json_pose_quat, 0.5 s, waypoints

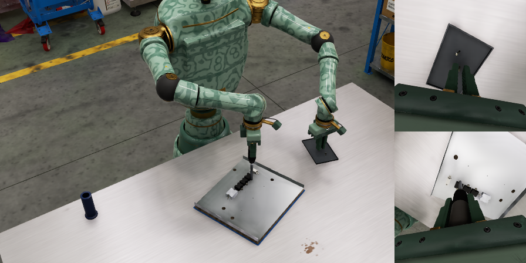R 533 -101 165, 0 0 -100, 86 -52 0, 29. L 549 227 35, 0 0 -100, -7 -100 0, 10. Base. Camera 1606 -897 1380, -68 36 -64, 51 86 -5
{"right": {"position": [0.533, -0.101, 0.165], "rotation": [0.000, -0.871, -0.491, -0.003], "gripper": 0.029}, "left": {"position": [0.549, 0.227, 0.035], "rotation": [0.001, 0.999, -0.036, 0.001], "gripper": 0.010}, "base": [0.000, 0.000, 0.000]}

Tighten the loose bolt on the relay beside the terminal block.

{"right": {"position": [0.533, -0.102, 0.160], "rotation": [0.002, -0.871, -0.491, -0.002], "gripper": 0.000}, "left": {"position": [0.550, 0.227, 0.020], "rotation": [-0.001, 0.999, -0.042, 0.001]}}
